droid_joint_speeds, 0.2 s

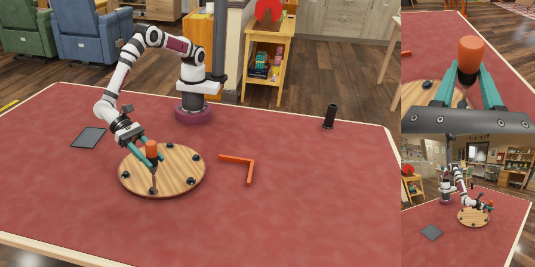R joints 19 56 81 56 82 23, 551 47 154, 40 83 -38, 90 -44 0, 34. Camera 1225 368 724, -81 -22 -54, -27 96 1

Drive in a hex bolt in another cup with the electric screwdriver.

[0.00, 0.00, 0.00, 0.00, 0.00, 0.00, 0.69]
